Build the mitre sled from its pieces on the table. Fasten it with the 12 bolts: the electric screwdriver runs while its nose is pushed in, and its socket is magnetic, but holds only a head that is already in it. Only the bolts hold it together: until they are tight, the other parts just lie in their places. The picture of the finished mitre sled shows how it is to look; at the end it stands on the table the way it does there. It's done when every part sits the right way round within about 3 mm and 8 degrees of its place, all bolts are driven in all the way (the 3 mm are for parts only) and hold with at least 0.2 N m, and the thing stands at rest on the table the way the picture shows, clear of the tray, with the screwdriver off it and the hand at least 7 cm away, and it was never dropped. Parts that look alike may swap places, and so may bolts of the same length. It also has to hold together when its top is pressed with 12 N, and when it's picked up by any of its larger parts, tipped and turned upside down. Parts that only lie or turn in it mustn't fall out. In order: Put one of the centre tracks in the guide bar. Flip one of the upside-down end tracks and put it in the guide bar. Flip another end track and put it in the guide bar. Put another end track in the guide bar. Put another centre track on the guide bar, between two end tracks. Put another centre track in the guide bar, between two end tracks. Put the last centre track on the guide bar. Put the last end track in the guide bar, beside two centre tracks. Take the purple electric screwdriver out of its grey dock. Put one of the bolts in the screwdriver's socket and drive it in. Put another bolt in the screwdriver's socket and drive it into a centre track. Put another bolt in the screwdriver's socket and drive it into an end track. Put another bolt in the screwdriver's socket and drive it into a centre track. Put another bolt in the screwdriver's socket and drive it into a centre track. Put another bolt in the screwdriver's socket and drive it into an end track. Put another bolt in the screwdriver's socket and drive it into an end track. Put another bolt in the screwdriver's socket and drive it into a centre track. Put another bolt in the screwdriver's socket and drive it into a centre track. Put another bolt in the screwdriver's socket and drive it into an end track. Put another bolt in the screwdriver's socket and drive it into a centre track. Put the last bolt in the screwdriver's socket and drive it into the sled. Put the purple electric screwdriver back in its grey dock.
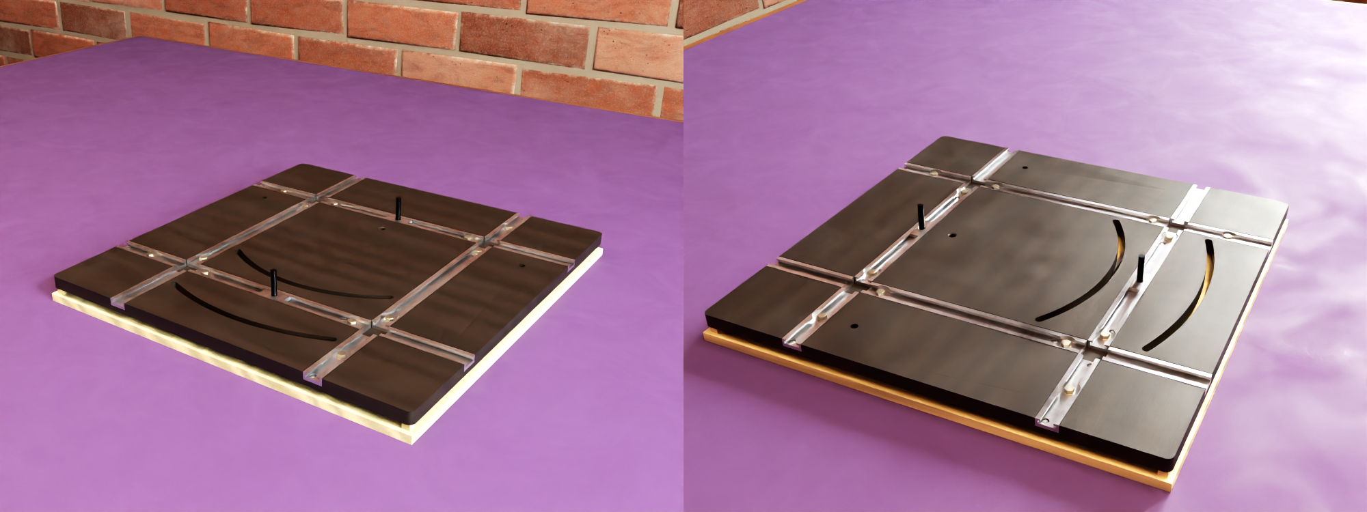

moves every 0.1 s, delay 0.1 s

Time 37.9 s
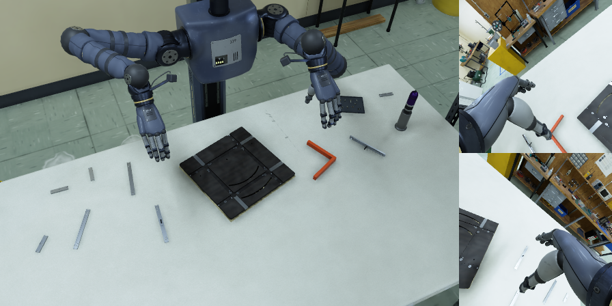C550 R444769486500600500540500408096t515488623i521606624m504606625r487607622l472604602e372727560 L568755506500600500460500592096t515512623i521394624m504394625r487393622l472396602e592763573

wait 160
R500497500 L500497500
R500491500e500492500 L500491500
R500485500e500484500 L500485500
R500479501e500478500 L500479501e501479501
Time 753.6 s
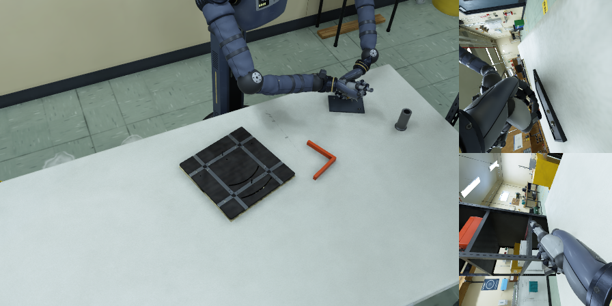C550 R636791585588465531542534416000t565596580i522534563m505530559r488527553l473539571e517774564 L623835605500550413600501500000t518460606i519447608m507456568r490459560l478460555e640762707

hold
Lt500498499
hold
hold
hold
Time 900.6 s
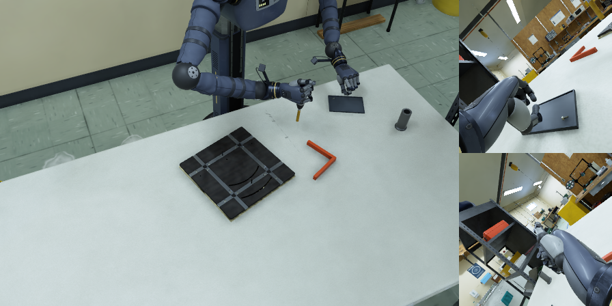C550 R578774565590487540538482409000t554600578i522535562m505530559r489527554l473539571e462750543 L623831607523579443475562575000t517464606i518442608m507457575r490460566l479461559e609783729

L493502505510489506500
R501500500499500501500 L495502505513491508500
R501500500 L495503505514493508500
L494502504515496508500
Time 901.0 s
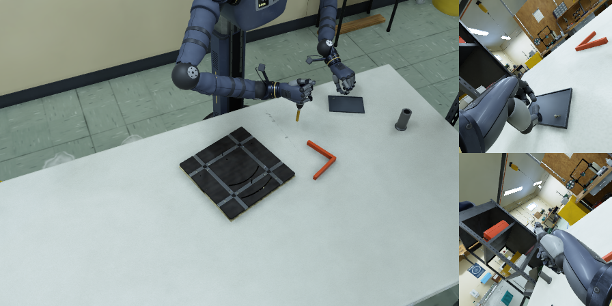C550 R578774565591487540538481409000t554600578i522535562m505530559r489527554l473539571e462750543 L620832610522589459457547578000t517464606i518442608m507457575r490460566l479461559e614782725

L494501503516499508500
L495501503516503508500e524489483
L495502503516505508500
L496502503515506508500
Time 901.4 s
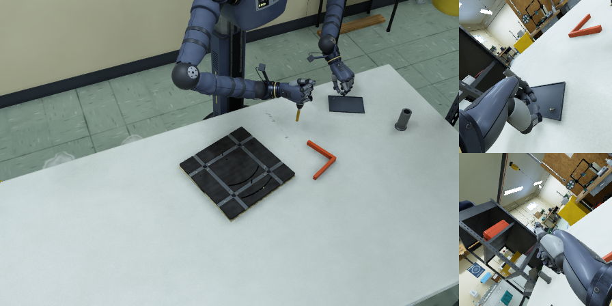C550 R578774565591487540538481409000t554600578i522535562m505530559r489527554l473539571e462750543 L617833612512597481454522586000t517464606i518442608m507457575r490460566l479461559e623778718

L496502502515507508500
L496505502513506507500
L497506502510504506500
L498507502506502504500
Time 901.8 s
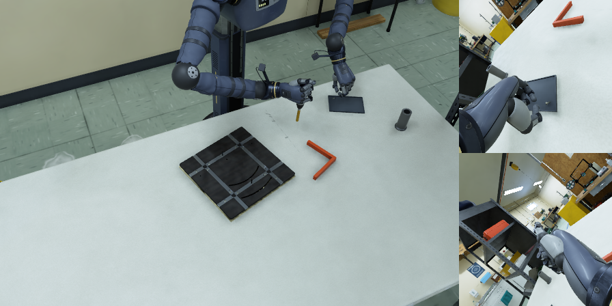C550 R578774565591487540538481409000t554600578i522535562m505530559r489527554l473539571e462750543 L615835614500600501461499592000t517464606i518442608m507457575r490460566l479461559e629775712

L500506501
L500504500
L500502500500501500500
hold
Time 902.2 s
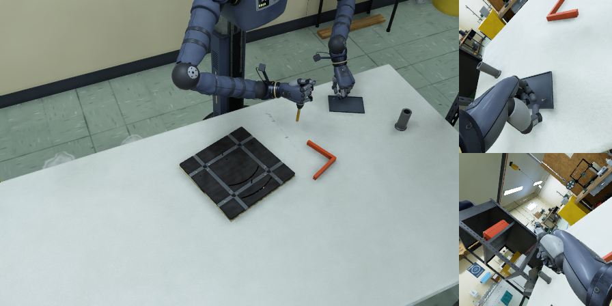C550 R578774565591487541538481409000t554600578i522535562m505530559r489527554l473539571e462750543 L615837614498600504462495592000t517464606i518442608m507457575r490460566l479461559e629775711

L500500500500500500500
hold
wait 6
L498500499
L496501497
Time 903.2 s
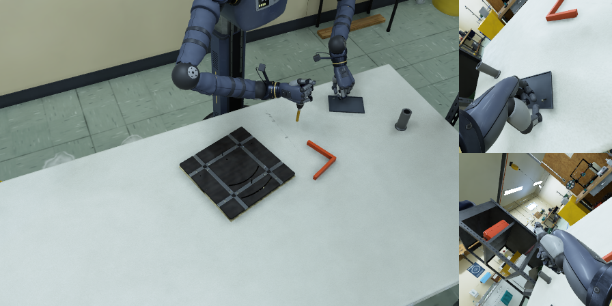C550 R578774565591487541538481409000t554600578i522535562m505530559r489527554l473539571e462750543 L615837614498600505462495592000t517464606i518442608m507457575r490460566l479461559e629776711

L493503495
L491504493
L493505494
L496506497
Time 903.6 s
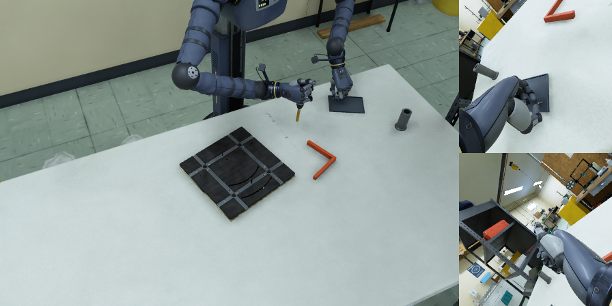C550 R578774565591487541538481409000t554600578i522535562m505530559r489527554l473539571e462750543 L612839611498600505462495593000t517464606i518442608m507457575r490460566l479461559e627779708

L498506499
L499504500
hold
hold
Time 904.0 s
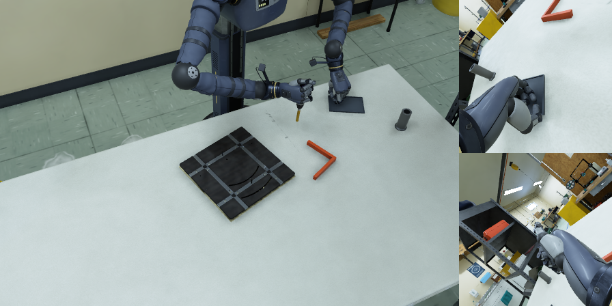C550 R578774565591487541538481409000t554600578i522535562m505530559r489527554l473539571e462750543 L611841611498600504462495592000t517464606i518442607m507457575r490460566l479461559e626779708

Lt500496500i500504501
hold
Li500505500
Lt500497500i500504500
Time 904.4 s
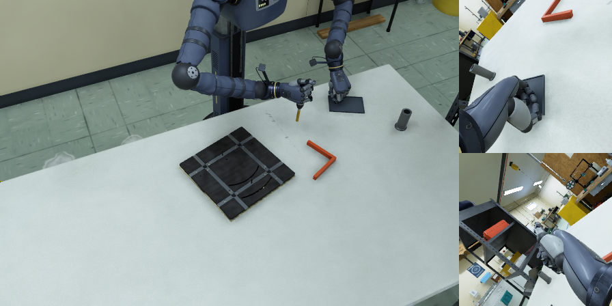C550 R578774565591487541538481409000t554600578i522535562m505530559r489527554l473539571e462750543 L611841611498600504462495592000t517461606i519446608m507457575r490460566l479461559e626779708

Lt500497500
Lt500501500i500501500
Lt501499498i501502498m500500498r500500499
Lt501497497i501504497m500500497r500500497l500500497
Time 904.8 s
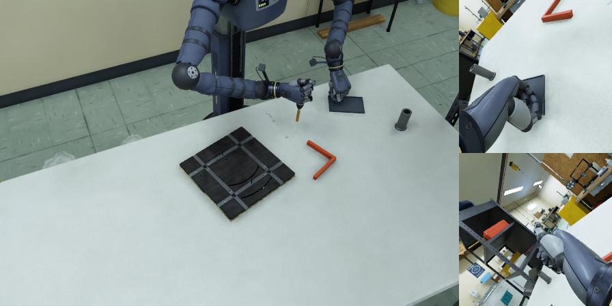C550 R578774565591487541538481409000t554600578i522535562m505530559r489527554l473539571e462750543 L611841611498600504462495592000t517461607i519447608m507457574r490460566l479461559e626779708

Lt501496498i501504498m500500497
L500499500t500496498m500500497r500500497
L500494500m500500497r500500497l500500498
L500489500i500503499m500500497l500499498
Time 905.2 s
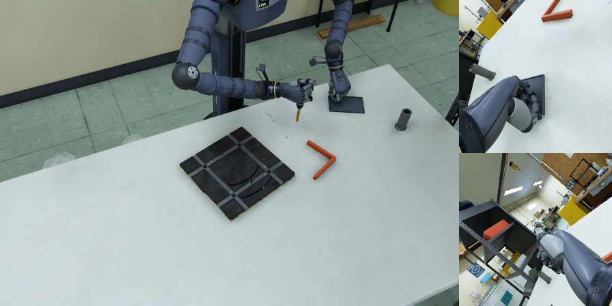C550 R578774565591487541538481409000t554600578i522535562m505530559r489527554l473539571e462750543 L611840611498600505462495592000t518461606i520448608m507457570r490460562l479460556e626779708

L500491500t500497499m500500497r500499498l500499498
hold
Lm500499499
L500500500
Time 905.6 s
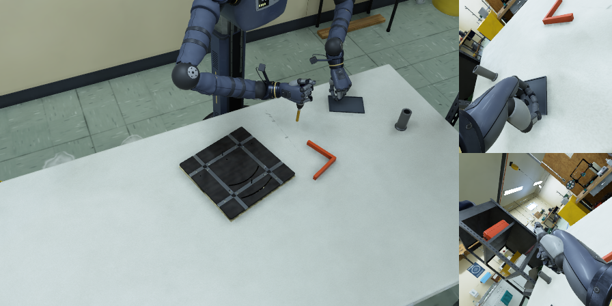C550 R578774565591487541538481409000t554600578i522535562m505530559r489527554l473539571e462750543 L611838611498600505462495592000t517460606i519448608m507456567r490459560l478459554e627779708

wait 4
L500499500499501499500l500500501
L500498500498502498500
L501497501496505497500
L502496501494509495500m500500501e506490509
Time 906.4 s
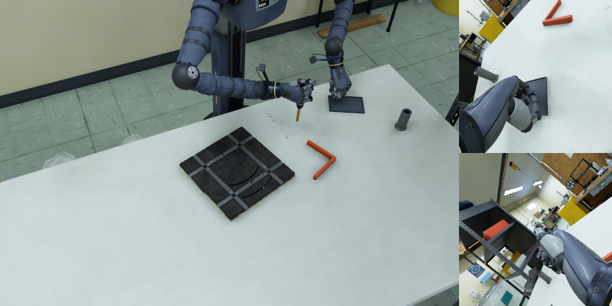C550 R578774565591487541538481409000t554600578i522535562m505530559r489527554l473539571e462750543 L611837611501600501466499594000t517460606i519448608m507456567r490459560l478459555e627778710

L502494501492512493500
L502493500490513492500t501498499
L502494500491514492500
L502495500491514492500
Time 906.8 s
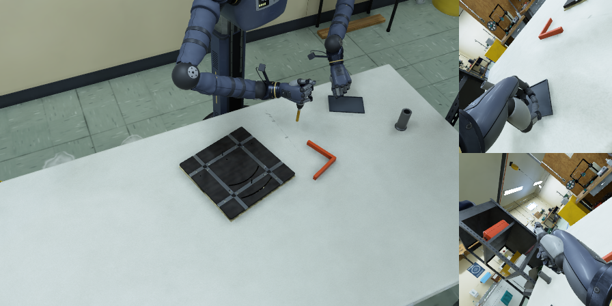C550 R578774565591487541538481409000t554600578i522535562m505530559r489527554l473539571e462750543 L613835610511599488485514598000t518460606i519448608m507456568r490459560l478459555e629773715

L502496499491514491500t500498499
L503497499492514491500
L503498500492514491500
L503498500493514491500
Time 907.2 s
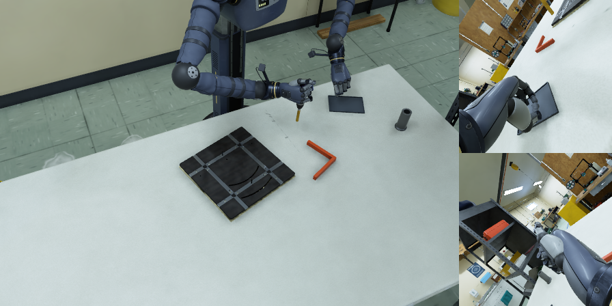C550 R578774565591487541538481409000t554600578i522535562m505530559r489527554l473539571e462750543 L614833609520594472509526596000t518460606i519448608m507456568r490459560l478459555e630770719

L503498500493514490500
L503498499493514490500
L503499499493514491500
L504500500494515490500
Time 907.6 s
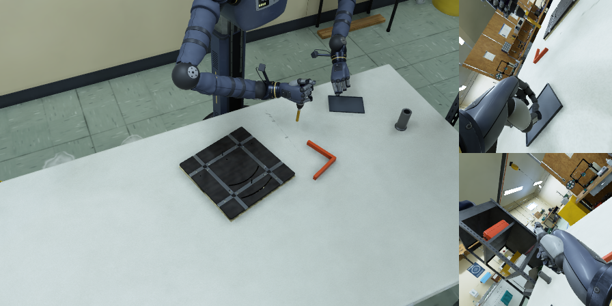C550 R578774565591487541538481409000t554600578i522535562m505530559r489527554l473539571e462750543 L616832608526587458533533589000t518460606i519448608m507456568r490459560l478459555e631768721

R501499500500500500500 L504500500494515490500
R502499500501500500500 L504500500494514490500
R508500500504500500500 L503501499494514490500
R518501500508499500500 L503501499494515490500
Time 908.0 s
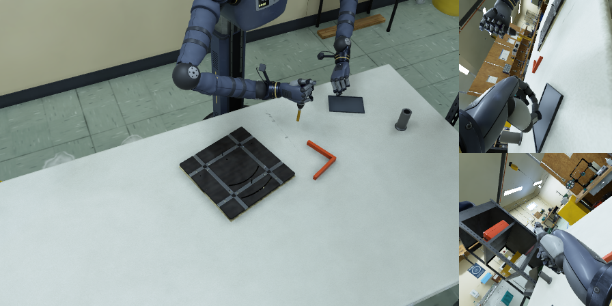C550 R579774565590486540538483409000t554600578i522535562m505530559r489527554l473539571e464751543 L617832608528578445557533576000t518460606i519448608m507456568r490459560l478459555e631766722

R527502500512499500500 L504501499494515490500i501503498
R534503500515499500500 L505502500494514491500
R539506502517499500500 L505502499495514491500
R543509505518499501500e541515503 L504502499495515490500
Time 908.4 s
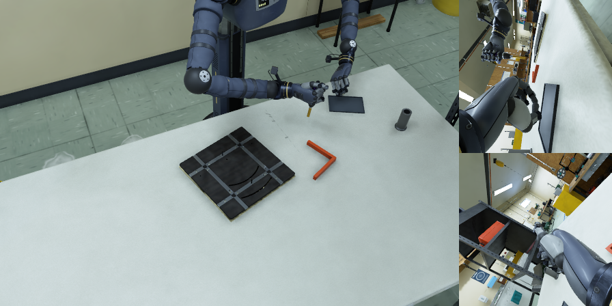C550 R594775565589476538540503408000t554600578i522535562m505530559r489527554l473539571e476756544 L619832607526569433576529558000t518460606i520448608m507456568r490459560l478459555e632766721

R546511509517499501500 L504502499495515490500
R547510511515499500500 L505502499495515491500
R547510515513500500500e545516514 L505502499495515491500
R547510518510500501500 L505502498495515490500
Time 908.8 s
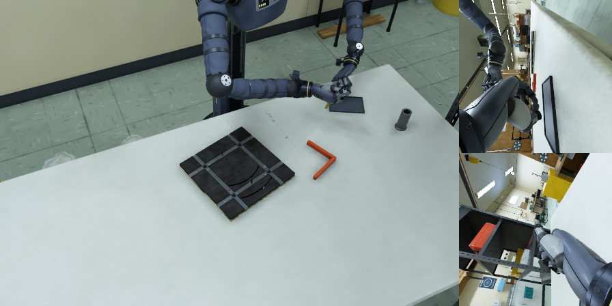C550 R614780569588467533542523412000t554600578i522535562m505530559r489527554l473539571e495764548 L621833606519560422591520537000t518460606i520448608m507456568r490459560l478459555e633767719

R547510521508500501500e546513520 L505503499496515490500
R544511522506500501500 L505503499496516491500
R538510522504500501500e537510523 L504503498497516492500
R527511519503500501500 L504504498497515492500
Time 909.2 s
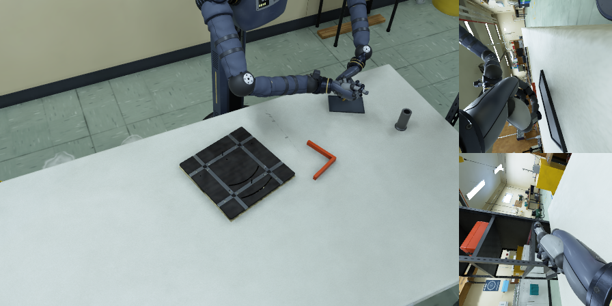C550 R633784579588464530542532415000t554600578i522535562m505530559r489527554l473539571e513769558 L622834605507553416599508514000t518460606i520448608m507456568r490459560l478459555e634767714

R515512516 L504503499497512493500
R505513512 L501502499498508495500
R501511509e506505507 L500501500499505497500
R499509506
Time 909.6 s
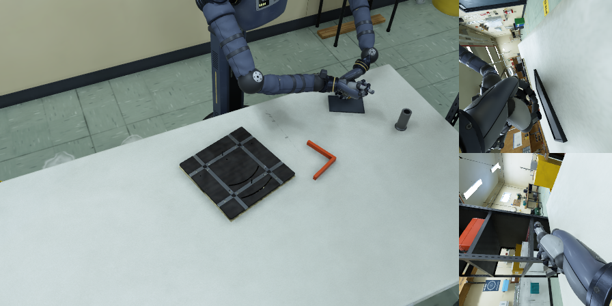C550 R637790584588464530542533415000t554600578i522535562m505530559r489527554l473539571e518773563 L623835605500550413600500500000t518460606i520448608m507456568r490459560l478459555e635768710

R500504504 L500500500
hold
hold
hold
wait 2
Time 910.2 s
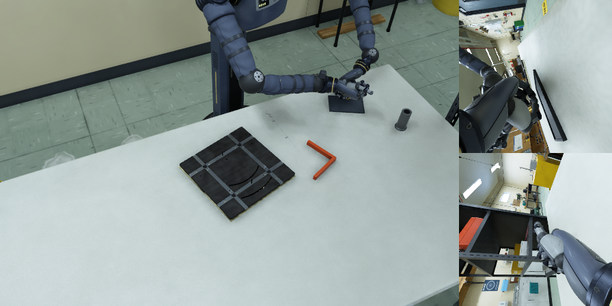C550 R637791585588464530542533415000t554600578i522535562m505530559r489527554l473539571e518773564 L623835605499550414600500499000t518460606i520448608m507456568r490459560l478459555e635768710

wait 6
Lt500497499i500504497
L500499500t501495498i501506496m500500498r500499499l501500498
L500499499m500500497r500499498l500499498
L500499499r500499497
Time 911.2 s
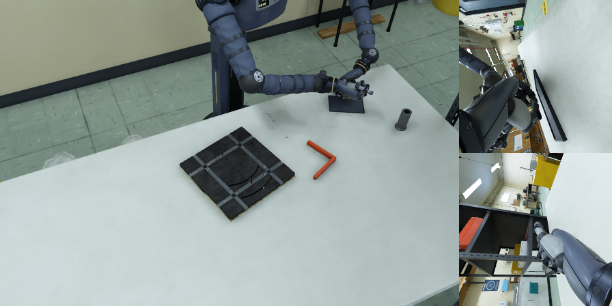C550 R637791585588464530542533415000t554600578i522535562m505530559r489527554l473539571e518773564 L623835605499550414600500499000t518460607i519448608m507456567r490458560l479459554e635768710

L500499499m500500497l500499498
L500497498r500499498
L500497498m500499498
L500498497l500500499
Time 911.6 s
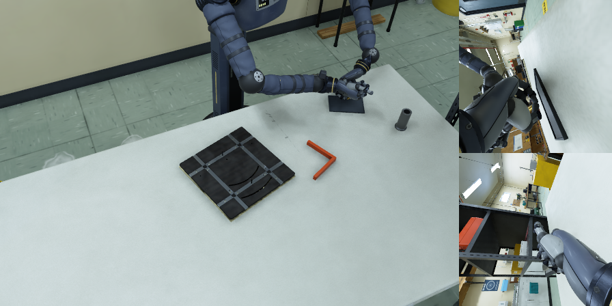C550 R637791585588464530542533415000t554600578i522535562m505530559r489527554l473539571e518773564 L623834604499550414600500499000t518460607i520448608m507456564r490457557l478458552e636768710

L501499497
L500499497
L500499497
L499500497
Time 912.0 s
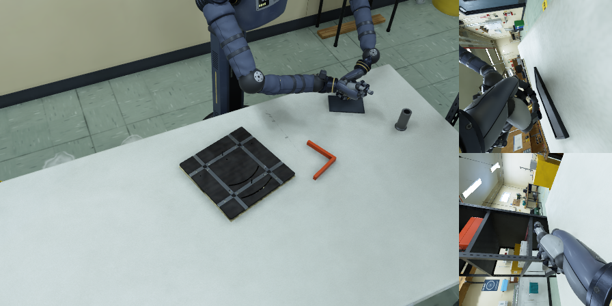C550 R637791585588464530542533415000t554600578i522535562m505530559r489527554l473539571e518773564 L624834603499550414600500499000t519460607i520448608m507455563r490457556l478458551e636768709

L499500497
hold
L500499498
hold
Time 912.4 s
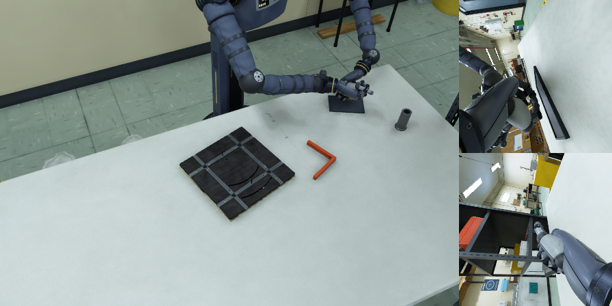C550 R637791585588464530542532415000t554600578i522535562m505530559r489527554l473539571e518773564 L624834602499550414600500499000t519461607i520448608m507455563r490457556l478458551e635768708

hold
Lt499495497
hold
Lt499494497
L500499500501500500500t500493496i501507495
